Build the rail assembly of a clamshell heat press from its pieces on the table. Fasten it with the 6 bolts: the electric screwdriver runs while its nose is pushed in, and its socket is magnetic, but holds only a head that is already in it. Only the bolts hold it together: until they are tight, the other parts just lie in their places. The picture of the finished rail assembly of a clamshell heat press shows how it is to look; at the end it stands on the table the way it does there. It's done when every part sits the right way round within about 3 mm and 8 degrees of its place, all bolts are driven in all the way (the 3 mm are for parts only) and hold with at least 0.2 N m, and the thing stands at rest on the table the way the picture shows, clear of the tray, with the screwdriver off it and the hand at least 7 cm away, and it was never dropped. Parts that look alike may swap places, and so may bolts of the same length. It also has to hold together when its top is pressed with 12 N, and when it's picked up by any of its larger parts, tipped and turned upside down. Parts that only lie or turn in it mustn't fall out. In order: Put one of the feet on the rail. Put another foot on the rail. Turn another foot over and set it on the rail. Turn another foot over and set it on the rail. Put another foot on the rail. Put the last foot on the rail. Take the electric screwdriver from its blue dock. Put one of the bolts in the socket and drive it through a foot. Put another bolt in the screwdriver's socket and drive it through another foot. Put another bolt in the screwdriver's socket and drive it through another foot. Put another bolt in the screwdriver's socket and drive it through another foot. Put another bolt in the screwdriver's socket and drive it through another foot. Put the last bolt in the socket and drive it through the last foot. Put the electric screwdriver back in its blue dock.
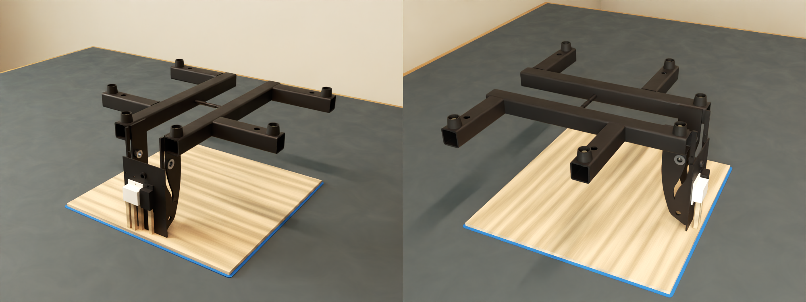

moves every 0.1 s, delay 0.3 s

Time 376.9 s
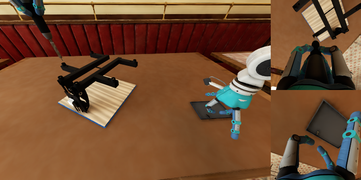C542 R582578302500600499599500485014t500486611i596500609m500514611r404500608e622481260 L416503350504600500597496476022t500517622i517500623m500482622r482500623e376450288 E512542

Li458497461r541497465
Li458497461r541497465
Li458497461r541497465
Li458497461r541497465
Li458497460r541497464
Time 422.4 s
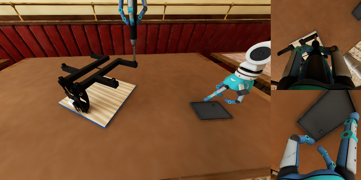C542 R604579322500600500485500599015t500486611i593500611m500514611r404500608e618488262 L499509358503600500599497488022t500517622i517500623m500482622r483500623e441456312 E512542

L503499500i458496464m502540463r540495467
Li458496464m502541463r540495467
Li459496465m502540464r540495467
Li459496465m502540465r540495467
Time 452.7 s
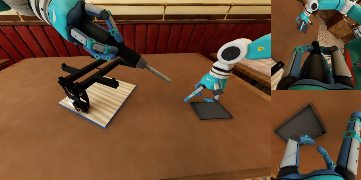C542 R580579324500600500471500596013t500487611i597500608m500514611r404500609e609489268 L490516305587545482544411490022t500517622i517500623m500482622r483500623e376489287 E512542

Lt501472480i458496462m502540467r540496465
Lt501472480i458496461m502540467r540496465
Lt501472480i458496461m502540467r540496465
Li458496462m502540468r540496466
Li458496462m502540468r540496466
Lt501472480i458496461m502540467r540496465
Lt501472481i458496462m502540467r540496466
Lt501472481i458496462m502540467r540496466
Lt501472480i458496461m502540467r540496465
Lt501472480i458496461m502540467r540496465
Lt501472480i458496461m502540467r540496465
Lt501472480i458496462m502540467r540496465
Lt501472480i458496462m502540467r540496465
Lt501472480i458496461m502540467r540496465
Lt501472480i458496461m502540467r540496465
Lt501472480i458496461m502540467r540496465
Lt501472480i458496462m502540467r540496465
Lt501472480i458496462m502540467r540496465
Lt501472480i458496461m502540467r540496465
Lt501472480i458496461m502540467r540496465
Lt501472480i458496461m502540467r540496465
Lt501472481i458496462m502540468r540496466
Lt501472481i458496462m502540468r540496466
Lt501472480i458496461m502540467r540496465
Lt501472481i458496462m502540467r540496466
Lt501472480i458496461m502540467r540496465
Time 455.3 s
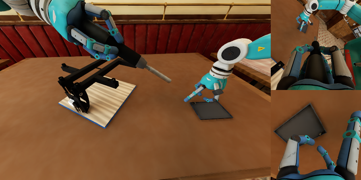C542 R580579324500600500471500596013t500487611i597500608m500514611r404500609e609489268 L490516305587545482544411490022t500517622i517500623m500482622r483500623e376489287 E512542

Lt501472480i458496461m502540467r540496465
Lt501472480i458496461m502540467r540496465
Lt501472481i458496462m502540468r540496466
Lt501472481i458496462m502540468r540496466
Lt501472480i458496461m502540467r540496465
Lt501472480i458496461m502540467r540496465
Lt501472480i458496461m502540467r540496465
Lt501472481i458496462m502540468r540496466
Lt501472481i458496462m502540468r540496466
Lt501472480i458496461m502540467r540496465
Lt501472480i458496461m502540467r540496465
Li458496461m502540467r540496465
Lt501472481i458496462m502540468r540496466
Lt501472481i458496462m502540468r540496466
Li458496461m502540467r540496465
Lt501472481i458496461m502540467r540496465
Li458496461m502540467r540496465
Lt501472481i458496462m502540468r540496466
Lt501472481i458496462m502540468r540496466
Li458496461m502540467r540496465
Lt501472481i458496461m502540467r540496465
Li458496461m502540467r540496465
Lt501472481i458496462m502540468r540496466
Lt501472481i458496462m502540468r540496466
Li458496461m502540467r540496465
Lt501472481i458496461m502540467r540496465
Li458496461m502540467r540496465
Lt501472481i458496462m502540468r540496466
Lt501472481i458496462m502540468r540496466
Li458496461m502540467r540496465
Lt501472481i458496461m502540467r540496465
Li458496461m502540467r540496465
Lt501472481i458496462m502540468r540496466
Lt501472481i458496462m502540468r540496466
Li458496461m502540467r540496465
Lt501472481i458496461m502540467r540496465
Li458496461m502540467r540496465
Lt501472481i458496462m502540468r540496466
Lt501472481i458496462m502540468r540496466
Li458496461m502540467r540496465
Lt501472481i458496461m502540467r540496465
Li458496461m502540467r540496465
Lt501472481i458496462m502540468r540496466
Lt501472481i458496462m502540468r540496466
Li458496461m502540467r540496465
Lt501472481i458496461m502540467r540496465
Li458496461m502540467r540496465
Lt501472481i458496462m502540468r540496466
Rt500501500m500499500 Lt501472481i458496462m502540468r540496466
R499496500500505500500t500505500m500495500 Lt501472481i458496461m502540467r540496465
R499494500500512500500 Lt501472481i458496461m502540467r540496465
R496493501500523500500t500501499m500498499 Lt501472481i458496461m502540467r540496465
R494493502500534500500t500504497i498500502m500493496r502500502 Lt501472481i458496462m502540468r540496466
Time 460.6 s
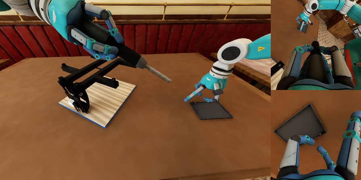C542 R580578324500600500474501596011t500488611i597500608m500513611r404500609e609489268 L490516305587545482544411490022t500517622i517500623m500482622r483500623e376489287 E512542

R492496502500541500500t500507496i495500504m500490493r505500504 Lt501472481i458496462m502540468r540496466
R493499502500543499500t500508495i493500505m500489492 Lt501472481i458496461m502540467r540496465
R493502502500543499500i494500505r505500504 Lt501472481i458496461m502540467r540496465
R494503503501543500500t500497503i504500497m500504504r496500496 Lt501472481i458496461m502540467r540495465
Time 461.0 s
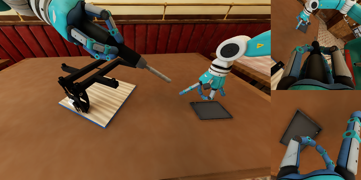C542 R578577325500600499520501598000t500493609i595500610m500506608r406500610e608489269 L490516305587545482544411490022t500517622i517500623m500482622r483500623e376489287 E512542

R495505502501544500500 Lt501472481i458496462m502540468r540495466
R495506501500544500500 Lt501472481i458496462m502540468r540495466
R496508501500541500500m500502501e492505503 Lt501472481i458496461m502540467r540495465
R497509501500538500500i501500499 Lt501473481i458496461m502540467r540495465
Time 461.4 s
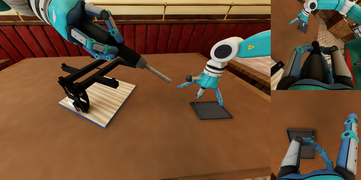C542 R575579327501600499575500566000t500493610i594500611m500506610r407500611e605492270 L490516305587545482544411490022t500517622i517500623m500482622r483500623e376489287 E512542

R498508500500530500500 Lt501473481i458496461m502540467r540495465
R498507499501520500500 Lt501472481i458496462m502540468r540495466
R499506499501511500500i501500499r500500501 Lt501472481i458496461m502540467r540495465
R500506499 Lt501473481i458496461m502540467r540495465
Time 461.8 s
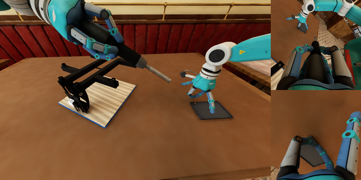C542 R574583327500600499599500516003t500492611i595500609m500508611r404500608e602494271 L490516305587545482544411490022t500517622i517500623m500482622r483500623e376489287 E512542

R500505498 Lt501473481i458496461m503540467r540495465
R500505496 Lt501473481i458496462m503540468r540495466
R500504493 Lt501473481i458496461m502540467r540495465
R500502490 Lt501473481i458496461m502540467r540495465
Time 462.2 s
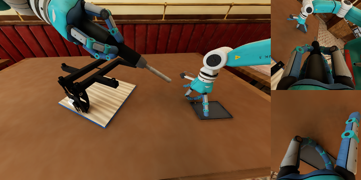C542 R574586327500600499600500506003t500492611i595500610m500508611r404500608e601496270 L490516305587545482544411490022t500517622i517500623m500482622r483500623e376489287 E512542

R501500489r500500499 Lt501473481i458496461m502540467r540495465
R501501489 Lt501473481i458496461m503540467r540495465
R501502489r499500499 Lt501473481i458496461m503540467r540495465
R501501490 Lt501473481i458496461m503540467r540495465
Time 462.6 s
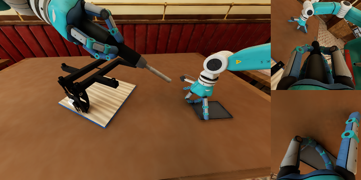C542 R574588323500600499600500506003t500492611i595500610m500508611r405500609e603497269 L490516305587545482544411490022t500517622i517500623m500482622r483500623e376489287 E512542

R501496494500501500500 L500498499t501473481i458496461m503540467r540495465
R500491498500504500500 Lt501473481i458496461m503540467r540495465
R499487502500515500500 Lt501473481i458496461m503540467r540495465
R499487503500531500500 Lt501473481i458496461m503540467r540495465
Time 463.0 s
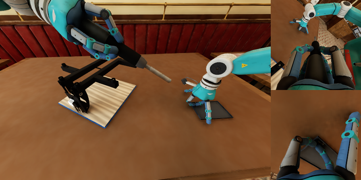C542 R574589320500600499600500506002t500492611i595500610m500508611r403500608e606496267 L490516305587545482544411490022t500517622i517500623m500482622r483500623e376489287 E512542

R499489502500541500500 Lt501473481i458496461m503540467r540495465
R500490501500545500500 Lt501473481i458496461m503540467r540495465
R500491501500545500500 Lt501473481i458496461m503540467r540495465
R500492502500545500500 Lt501473481i458496461m503540467r540495465
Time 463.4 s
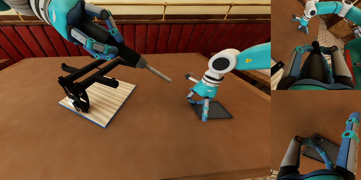C542 R574584321500600499594500466003t500492611i595500610m500508611r403500608e607495268 L490516305587545482544411490022t500517622i517500623m500482622r483500623e376489287 E512542

R500492501500545500500 Lt501473481i458496461m503540467r540495465
R501492501500545500500t500499500m500501500 Lt501473481i458496461m503540467r540495465
R500493500500545500500t500494500m500506500 Lt501473481i458496461m503540467r540495465
R499493500500545500500 Lt501473481i458496461m503540467r540495465
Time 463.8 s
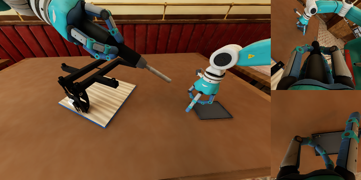C542 R574581322500600499552500415003t500492611i595500610m500508611r403500608e608494267 L490516305587545482544411490022t500517622i517500623m500482622r483500623e376489287 E512542

R500493500500545500500 Lt501473481i458496461m503540467r540495465
R500494500500545500500 Lt501473481i458496461m503540467r540495465
R500494500500545500500 Lt501473481i458496461m503540467r540495465
R500494499500545500500 Lt501473481i458496461m503540467r540495465
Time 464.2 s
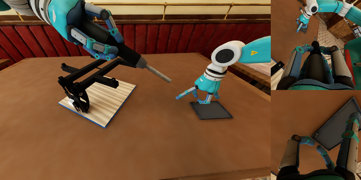C542 R574579322499600500487500401013t500487611i595500610m500513611r403500608e609494266 L490516305587545482544411490022t500517622i517500623m500482622r483500623e376489287 E512542

R501494499500545500500 Lt501473481i458496461m503540467r540495465
R501494498500545500500 Lt501473481i458496461m503540467r540495465
R501495498500545500500 Lt501473481i458496461m503540467r540495465
R502496498500544500500 Lt501473481i458496461m503540467r540495465
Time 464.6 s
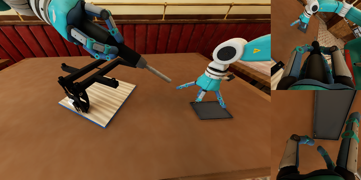C542 R574577323499600500427500431015t500486611i595500610m500514611r403500608e609495266 L490516305587545482544411490022t500517622i517500623m500482622r483500623e376489287 E512542

R502497498500544500500 Lt501473481i458496461m503540467r540495465
R502498498500545500500 Lt501473481i458496461m503540467r540495465
R502500497500543500500 Lt501473481i458496461m503540468r540495465
R502501497500540500500 Lt501473481i458496461m503540468r540495465
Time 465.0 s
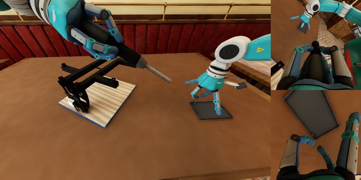C542 R575576322500600501400500491015t500486611i595500610m500514611r403500608e611496264 L490516305587545482544411490022t500517622i517500623m500482622r483500623e376489287 E512542

R501501498500532500500 Lt501473481i458496461m503540467r540495465
R500501499500521500500 Lt501473481i458496461m503540467r540495465
R500501499500510500500 Lt501473481i458496461m503540467r540495465
R500500499500503500500 Lt501473481i458496461m503540468r540495465
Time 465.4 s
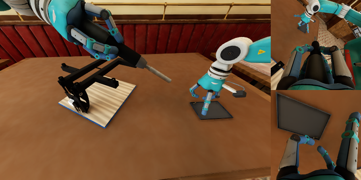C542 R576577321500600500412500548015t500486611i595500610m500514611r403500608e611499263 L490516305587546482544411490022t500517622i517500623m500482622r483500623e376489287 E512542

Lt501473481i458496461m503540468r540495465
Lt501473481i458496461m503540467r540495465
Lt501473481i458496461m503540467r540495465
Lt501473481i458496461m503540467r540495465
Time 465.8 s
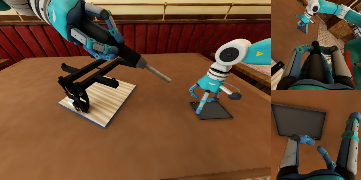C542 R576578321500600500417500555015t500486611i595500610m500514611r403500608e611499263 L490516305587545482544411490022t500517622i517500623m500482622r483500623e376489287 E512542

Lt501473481i458496461m503540468r540495465
Lt501473481i458496461m503540468r540495465
Lt501473481i458496461m503540467r540495465
Lt501473481i458496461m503540467r540495465
Lt501473481i458496461m503540467r540495465
Lt501473481i458496461m503540468r540495465
Lt501473481i458496461m503540468r540495465
Lt501473481i458496461m503540467r540495465
Lt501473481i458496461m503540467r540495465
Lt501473481i458496461m503540467r540495465
Lt501473481i458496461m503540468r540495465
Lt501473481i458496461m503540468r540495465
Lt501473481i458496461m503540467r540495465
Lt501473481i458496461m503540467r540495465
Lt501473481i458496461m503540467r540495465
Lt501473481i458496461m503540468r540495465
Lt501473481i458496461m503540468r540495465
Lt501473481i458496461m503540468r540495465
Lt501473481i458496461m503540467r540495465
Lt501473481i458496461m503540467r540495465
Lt501473481i458496461m503540468r540495465
Lt501473481i458496461m503540468r540495465
Lt501473481i458496461m503540468r540495465
Lt501473481i458496461m503540467r540495465
Lt501473481i458496461m503540467r540495465
Lt501473481i458496461m503540468r540495465
Lt501473481i458496461m503540468r540495465
Lt501473481i458496461m503540468r540495465
Lt501473481i458496461m503540467r540495465
Lt501473481i458496461m503540467r540495465
Lt501473481i458496461m503540468r540495465
R500497499500497500500 Lt501473481i458496461m503540468r540495465
R499496499500489500500 Lt501473482i458496461m503540468r540495465
R498496499500478500500 Lt501473481i458496461m503540467r540495465
R498495500500467500500 Lt501473481i458496461m503540467r540495465
R498494500500460500500e500490505 Lt501473481i458496461m503540468r540495465
R497495499500457500500 Lt501473481i458495461m503540468r540495465
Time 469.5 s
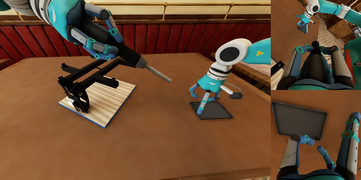C542 R576578321500600500411500545015t500486611i595500610m500514611r403500608e611498263 L490516305587545482544411490022t500517622i517500623m500482622r483500623e376489287 E512542

R497496499500456500500 Lt501473481i458495461m503540468r540495465
R497497500500456500500 Lt501473482i458495461m503540468r540495465
R497497500500456500500 Lt501473482i458495461m503540468r540495465
R497498500500456500500 Lt501473482i458495461m503540468r540495465
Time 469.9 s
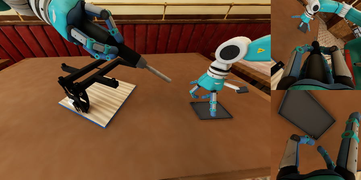C542 R575577321500600500401500487015t500486611i595500610m500514611r403500608e611495265 L490516305587545482544411490022t500517622i517500623m500482622r483500623e376489287 E512542

R497498500501456500500 Lt501473482i458495461m503540468r540495465
R497499500500456500500 Lt501473482i458495461m503540468r540495465
R497499500500456500500 Lt501473482i458495461m503540468r540495465
R497500500500456500500 Lt501473482i458495461m503540468r540495465
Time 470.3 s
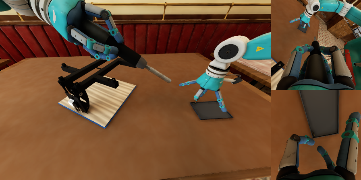C542 R574576322500600500430500428015t500486611i595500610m500514611r403500608e610494266 L490516305587545482544411490022t500517622i517500623m500482622r483500623e376489287 E512542

R498500499500458500500 Lt501473482i458495461m503540468r540495465
R499500499500460500500 Lt501473482i458495461m503540468r540495465
R499501499500466500500 Lt501473482i458495461m503540468r540495465
R499501499500477500500 Lt501473482i458495461m503540468r540495465
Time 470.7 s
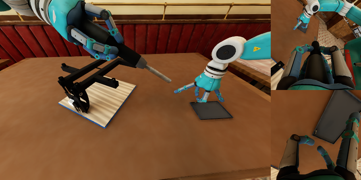C542 R572577322500600500489500401015t500486611i595500610m500514611r403500608e609493267 L490516305587545482544411490022t500517622i517500623m500482622r483500623e376489287 E512542

R499500499500487500500 Lt501473482i458495461m503540468r540495465
Lt501473482i458495461m503540468r540495465
Lt501473482i458495461m503540468r540495465
Lt501473482i458495461m503540468r540495465
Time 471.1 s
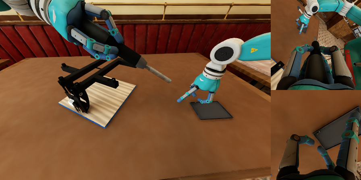C542 R572578322500600499532499405015t500486611i595500610m500514611r403500608e608493268 L490516305587545482544411490022t500517622i517500623m500482622r483500623e376489287 E512542

Lt501473482i458495461m503540468r540495465
Lt501473482i458495461m503540468r540495465
Lt501473482i458495461m503540468r540495465
Lt501473482i458495461m503540468r540495465
Lt501473482i458495461m503540468r540495465
Lt501473482i458495461m503540468r540495465
Lt501473482i458495461m503540468r540495465
Lt501473482i458495461m503540468r540495465
Lt501473482i458495461m503540468r540495465
Lt501473482i458495461m503540468r540495465
Lt501473482i458495461m503540468r540495465
Lt501473482i458495461m503540468r540495465
Lt501473482i458495461m503540468r540495465
Lt501473482i458495461m503540468r540495465
Lt501473482i458495461m503540468r540495465
Lt501473482i458495461m503540468r540495465
Lt501473482i458495461m503540468r540495465
Lt501473482i458495461m503540468r540495465
Lt501473482i458495461m503540468r540495465
Lt501473482i458495461m503540468r540495465
Lt501473482i458495461m503540468r540495465
Lt501473482i458495461m503540468r540495465
Lt501473482i458495461m503540468r540495465
Lt501473482i458495461m503540468r540495465
Lt501473482i458495461m503540468r540495465
Lt501473482i458495461m503540468r540495465
Lt501473482i458495461m503540468r540495465
Lt501473482i458495461m503540468r540495465
Lt501473482i458495461m503540468r540495465
Lt501473482i458495461m503540468r540495465
Lt501473482i458495461m503540468r540495465
Lt501473482i458495461m503540468r540495465
Lt501473482i458495461m503540468r540495465
Lt501473482i458495461m503540468r540495465
Lt501473482i458495461m503540468r540495465
Lt501473482i458495461m503540468r540495465
R500496500501496500500t500505500m500495500 Lt501473482i458495461m503540468r540495465
R501494501501490500500 Lt501473482i458495461m503540468r540495465
R502493504500481500500t500505500 Lt501473482i458495461m503540468r540495465
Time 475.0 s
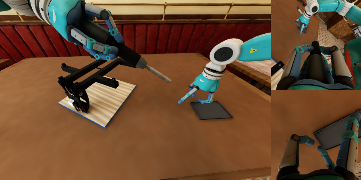C542 R572578322500600499534499406015t500486611i595500610m500514611r403500608e608493268 L490516305587545482544411490022t500517622i517500623m500482622r483500623e376489287 E512542

R503494507500470500500t500501499m500498499 Lt501473482i458495461m503540468r540495465
R504497508500463500500t500504497i499500500m500494496r503500503 Lt501473482i458495461m503540468r540495465
R504501507500461500500t500506495i497500502m500490493r505500504 Lt501473482i458495461m503540468r540495465
R504505505500460500500t500507495i495500504m500490493r505500504 Lt501473482i458495461m503540468r540495465
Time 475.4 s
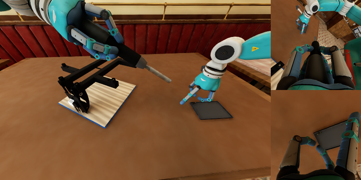C542 R573577323500600500553500415005t500491611i595500610m500510611r403500608e607491268 L490516305587545482544411490022t500517622i517500623m500482622r483500623e376489287 E512542

R503508503500460500500t500505498i495500504m500493496r505500504 Lt501473482i458495461m503540468r540495465
R502510502500462500500t500497503i507500494m500504504r496500497 Lt501473482i458495461m503540468r540495465
R501511501500466500500 Lt501473482i458495461m503540468r540495465
R501510500500473500500i508500494 Lt501473482i458495461m503540468r540495465
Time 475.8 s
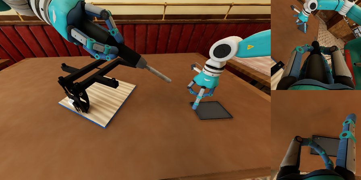C542 R574578326500600500591500459000t500495608i589500615m500505607r408500612e605493270 L490516305587545482544411490022t500517622i517500623m500482622r483500623e376489287 E512542

R500508499500483500500i503500497 Lt501473482i458495461m503540468r540495465
R501506499500491500500i502500498 Lt501473482i458495461m503540468r540495465
R500505499 Lt501473482i458495461m503540468r540495465
R500505499 Lt501473482i458495461m503540468r540495465
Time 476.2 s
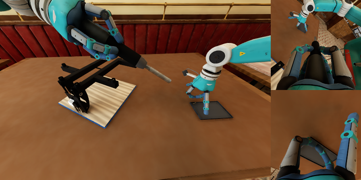C542 R575584327500600499600500504002t500492611i595500610m500508611r404500609e602495270 L490516305587545482544411490022t500517622i517500623m500482622r483500623e376489287 E512542

R500506499 Lt501473482i458495461m503540468r540495465
R500505496 Lt501473482i458495461m503540468r540495465
R500501493 Lt501473482i458495461m503540468r540495465
R501498490 Lt501473482i458495461m503540468r540495465
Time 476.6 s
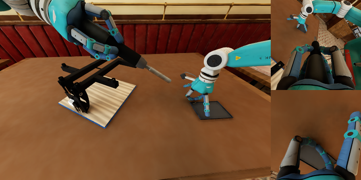C542 R575587327500600499600500509003t500492611i596500609m500508611r404500609e600498270 L490516305587545482544411490022t500517622i517500623m500482622r483500623e376489287 E512542

R501499490 Lt501473482i458495461m503540468r540495465
R501500490 Lt501473482i458495461m503540468r540495465
R501500490 Lt501473482i458495461m503540468r540495465
R501500491 Lt501473482i458495461m503540468r540495465
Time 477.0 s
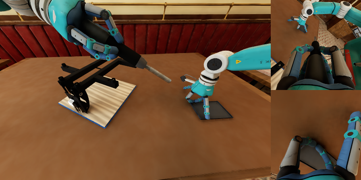C542 R575588324500600499600500509003t500492611i596500609m500508611r404500609e603497268 L490516305587545482544411490022t500517622i517500623m500482622r483500623e376489287 E512542

R500499492 Lt501473482i458495461m503540468r540495465
R500496495500501500500 Lt501473482i458495461m503540468r540495465
R501491500500502500500 Lt501473482i458495461m503540468r540495465
R500486503500511500500 Lt501473482i458495461m503540468r540495465
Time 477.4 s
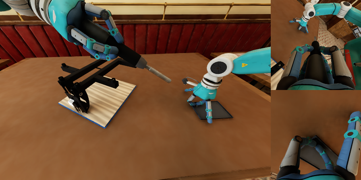C542 R575589320500600499600500509003t500492611i596500609m500508611r404500609e606497267 L490516305587545482544411490022t500517622i517500623m500482622r483500623e376489287 E512542

R499483503501527500500 Lt501473482i458495461m503540468r540495465
R499483503501539500500t500494500m500505500 Lt501473482i458495461m503540468r540495465
R500485502500543500500 Lt501473482i458495461m503540468r540495465
R499487501500543500500m500505500 Lt501473482i458495461m503540468r540495465
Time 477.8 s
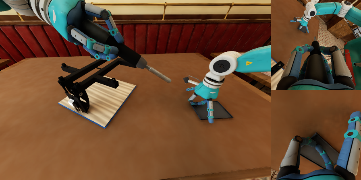C542 R576586321500600499600500496003t500492611i596500609m500508611r404500609e608495267 L490516305587545482544411490022t500517622i517500623m500482622r483500623e376489287 E512542

R499488500500543500500 Lt501473482i458495461m503540468r540495465
R499489499500543500500 Lt501473482i458495461m503540468r540495465
R498490498500543500500 Lt501473482i458495461m503540468r540495465
R496491497500543500500 Lt501473482i458495461m503540468r540494465
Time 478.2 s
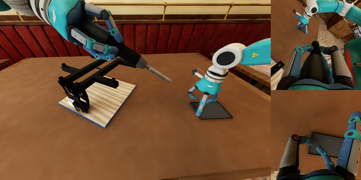C542 R575580322500600500578500437013t500486611i596500609m500513611r404500609e609493267 L490516305587545482544411490022t500517622i517500623m500482622r483500623e376489287 E512542

R495493496500543500500 Lt501473482i458495461m503540468r540494465
R495496495500541500500 Lt501473482i458495461m503540468r540494465
R495499494500538500500 Lt501473482i458495461m503540468r540494465
R496502495500530500500 Lt501473482i458495461m503540468r540494465
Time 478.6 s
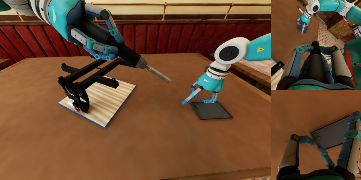C542 R574577321500600500524500403014t500486611i596500609m500514611r404500609e611493266 L490516305587545482544411490022t500517622i517500623m500482622r483500623e376489287 E512542

R498503497500519500500 Lt501473482i458495461m503540468r540494465
R499502498500510500500 Lt501473482i458495461m503540468r540494465
Lt501473482i458495461m503540468r540494465
Lt501473482i458495461m503540468r540494465
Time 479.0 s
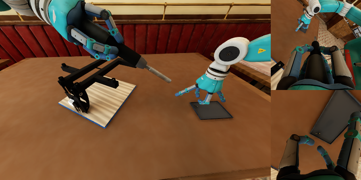C542 R572577319500600500474500403014t500486611i596500609m500514611r404500609e611495265 L490516305587545482544411490022t500517622i517500623m500482622r483500623e376489287 E512542

Lt501473482i458495461m503540468r540494465
Lt501473482i458495461m503540468r540494465
Lt501473482i458495461m503540469r540494465
Lt501473482i458495461m503540469r540494465
Lt501473482i458495461m503540468r540494465
